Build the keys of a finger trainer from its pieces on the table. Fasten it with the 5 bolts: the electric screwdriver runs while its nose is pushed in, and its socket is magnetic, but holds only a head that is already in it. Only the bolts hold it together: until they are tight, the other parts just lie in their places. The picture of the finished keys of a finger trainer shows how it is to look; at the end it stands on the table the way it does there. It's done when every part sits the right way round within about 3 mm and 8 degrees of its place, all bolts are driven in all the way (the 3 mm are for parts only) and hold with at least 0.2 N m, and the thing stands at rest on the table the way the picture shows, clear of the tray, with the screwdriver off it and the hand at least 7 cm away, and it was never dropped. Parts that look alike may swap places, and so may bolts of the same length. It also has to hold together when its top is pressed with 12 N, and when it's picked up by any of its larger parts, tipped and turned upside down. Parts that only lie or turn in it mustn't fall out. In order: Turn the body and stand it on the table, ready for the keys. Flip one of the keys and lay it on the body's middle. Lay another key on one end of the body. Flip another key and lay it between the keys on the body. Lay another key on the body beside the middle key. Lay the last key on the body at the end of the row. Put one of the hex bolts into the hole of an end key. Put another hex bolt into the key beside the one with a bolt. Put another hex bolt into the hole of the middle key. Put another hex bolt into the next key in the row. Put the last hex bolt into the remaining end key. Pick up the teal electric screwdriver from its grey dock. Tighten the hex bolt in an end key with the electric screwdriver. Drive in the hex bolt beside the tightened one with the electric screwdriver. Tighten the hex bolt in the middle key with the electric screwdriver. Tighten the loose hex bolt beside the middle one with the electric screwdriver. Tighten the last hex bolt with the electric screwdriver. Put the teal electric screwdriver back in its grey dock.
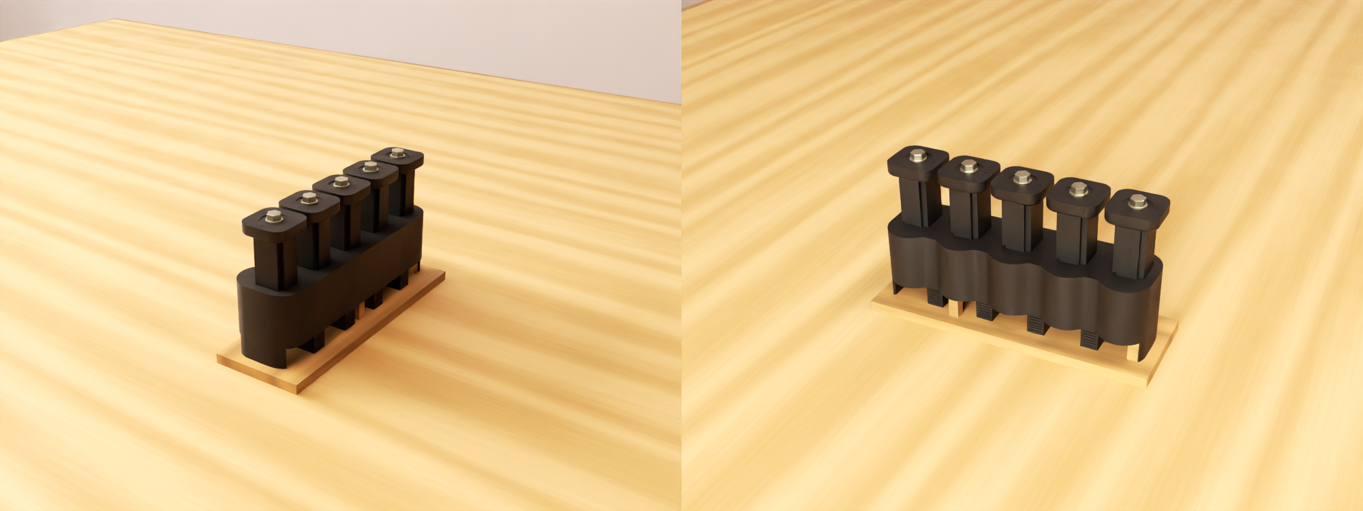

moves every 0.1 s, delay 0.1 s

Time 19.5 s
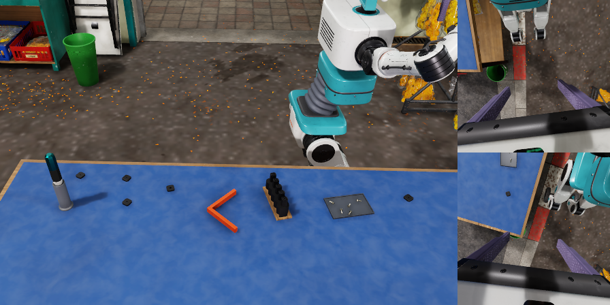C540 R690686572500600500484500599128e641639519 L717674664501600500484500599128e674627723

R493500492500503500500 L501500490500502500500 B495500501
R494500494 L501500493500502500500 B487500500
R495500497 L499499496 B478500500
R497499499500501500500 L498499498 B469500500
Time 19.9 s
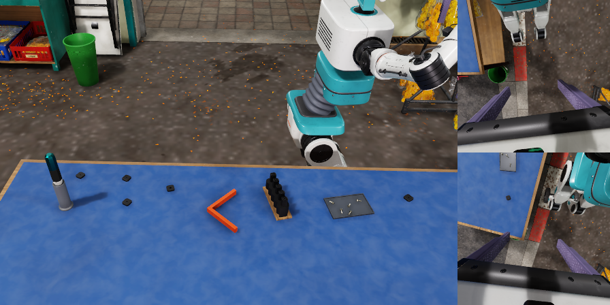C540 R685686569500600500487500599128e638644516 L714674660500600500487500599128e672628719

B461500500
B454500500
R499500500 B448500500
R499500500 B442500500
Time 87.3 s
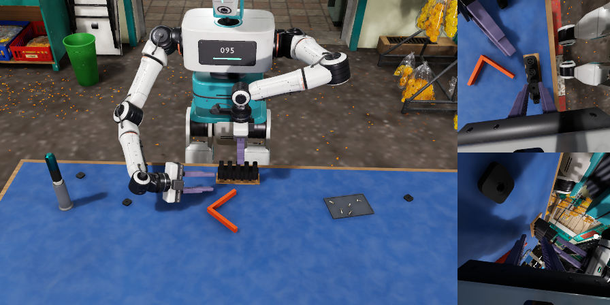C540 R486761524584534541509415552040e408722567 L510749539503600496500504600027e580659546

L496502501497500498500
L496502501497500498500
L496502501498500498500
L497503500499500498500
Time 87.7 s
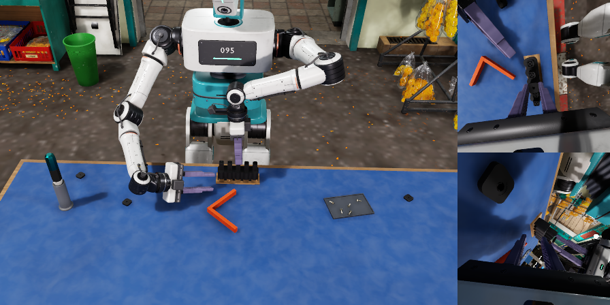C540 R486761524584534541509415552040e408722567 L508750539506600492500508600027e576659545

L498504500
L500504500
L500504501
L500504501
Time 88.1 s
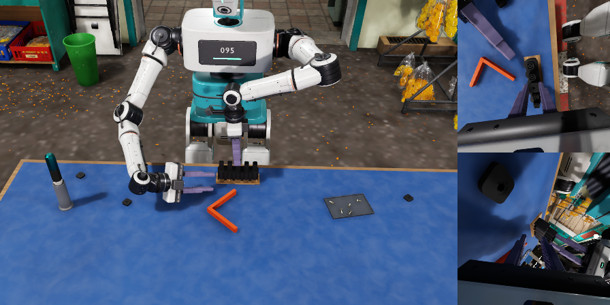C540 R486761524584534541509415552040e408722567 L508751539508599491501509600027e574659544

L500500500
hold
hold
hold
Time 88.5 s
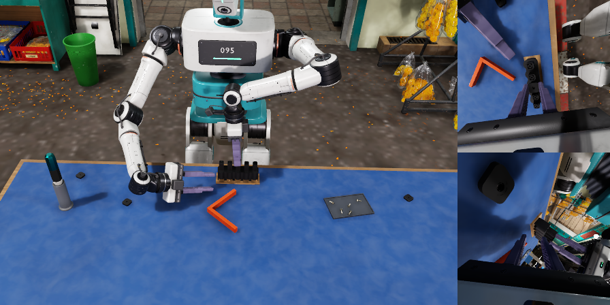C540 R486761524584534541509415552040e408722567 L508751539508599491501509600027e574659544

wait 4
L502501500
L503502500
L503502499499498499500
L502502498500498500500
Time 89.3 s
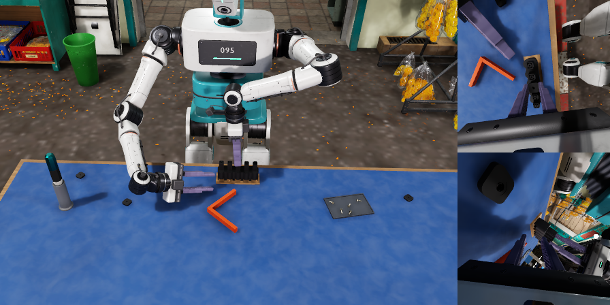C540 R486761524584534541509415552040e408722567 L508751539507599491500509600027e574659544

L502502498501502501500
L502502497502504502500
L502503498503500503500
L502503499503497503500
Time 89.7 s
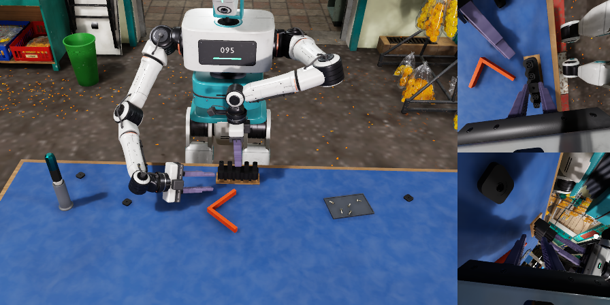C540 R486761524584534541509415552040e408722567 L508751539505600493502507600027e576660544

L502503498503500502500
L502502498502503501500
L502502498501500501500
L502502498502497501500
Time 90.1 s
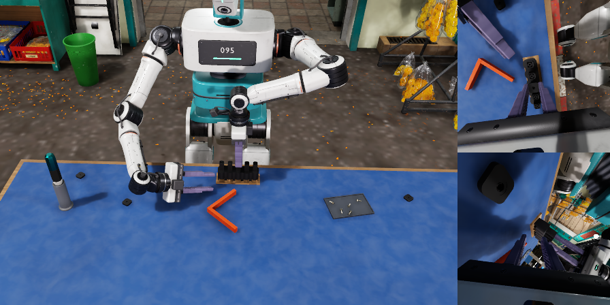C540 R486761524584534541509415552040e408722567 L509752539501600497502503600027e579662545

L501502498502498501500
L500502500501500501500
hold
hold
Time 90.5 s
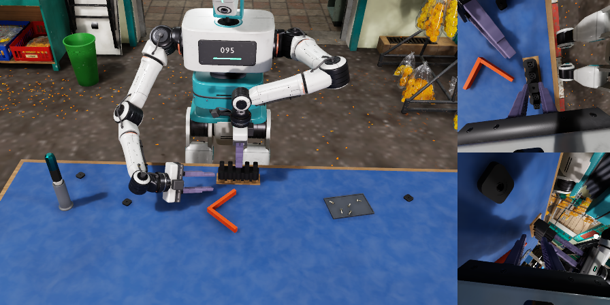C540 R486761524584534541509415552040e408722567 L509752538499600499500501600027e581662545

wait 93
R500500501
R499500503
R498500503
R499500502
hold
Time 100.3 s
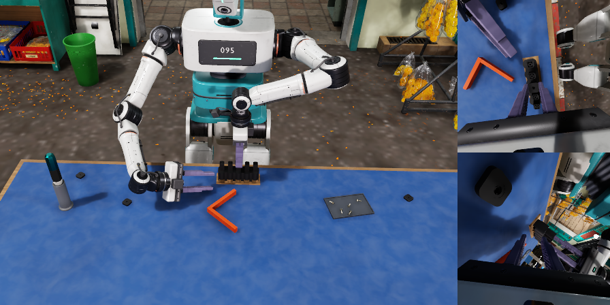C540 R485761525584534541509415552040e407722568 L509752538499600499500501600027e581662545

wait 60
L500502500500500500515
L500502500500500500511
hold
hold
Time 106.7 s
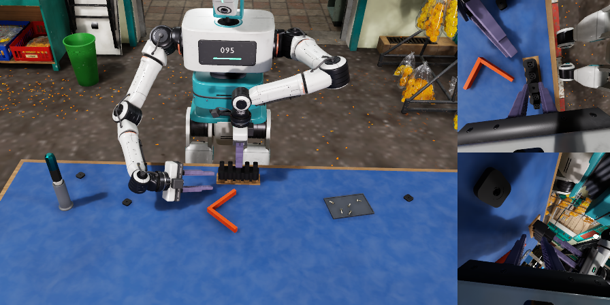C540 R485761526584534541509415552040e407722568 L509752538500600499500501600027e581662545

hold
hold
R500500500499500500504 L500499500
R498499500493497499500 L500495500
R495497500485494498500 L501490500500500500506
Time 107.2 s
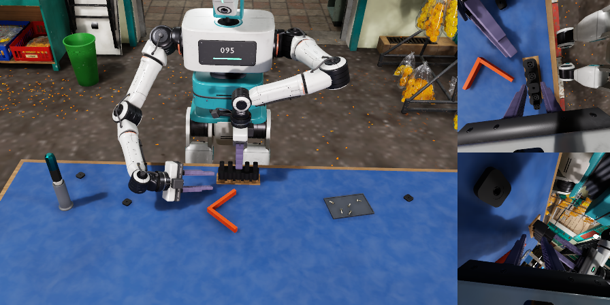C540 R485761525584534541509415553040e406722568 L509752538499600499500501600038e581663545

R491494500474489497500 L506485499500498500500
R487493500464484496500 L515482498500494500500
R486491500460479495500 L531484496500488500500
R485491500459477495500 L545488493500482500500
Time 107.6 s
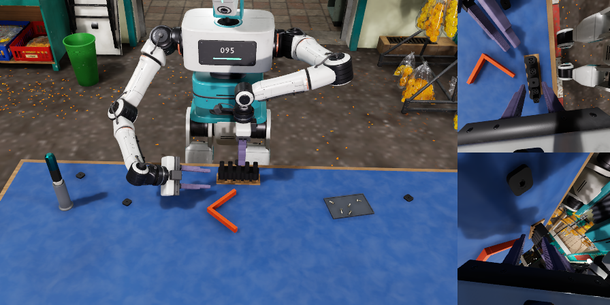C540 R482759525580546540494441581044e402720569 L512746538499600499496501600044e585660547

R485492499460475496500 L551491492501480500500
R484494499461473496500 L551492492501480500500e542496528
R483497499463470497500 L551493492500480499500
R482500499464469498500 L551493492500480499500
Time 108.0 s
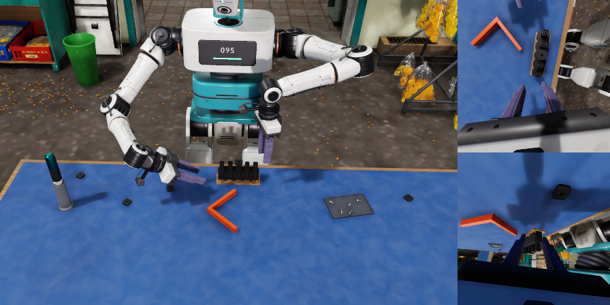C540 R475755525570563535456499590044e396716570 L534741535499600499467500595044e604658559

R482500500466467498500 L554494491500479499500
R482501500467466499500 L556496490500478499500
R483501499469464500500 L555499492500479499500
R483501499471462501500 L553500493500480499500
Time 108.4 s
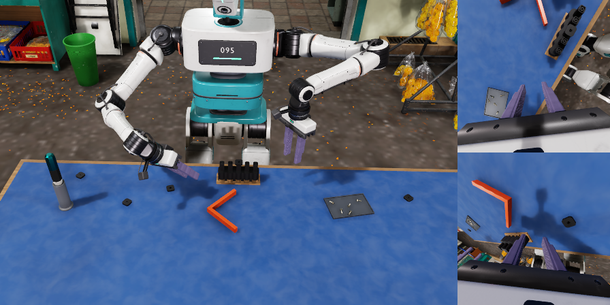C540 R467755525556578528421540547044e391712570 L558739532499600499439500579044e620660574

R483500499472461501500 L552501493500480499500e518506529
R483501499474460502500e495495501 L551502493500480499500
R485504499476459503500 L551501491500480499500
R487508500478458504500 L551499490500480499500
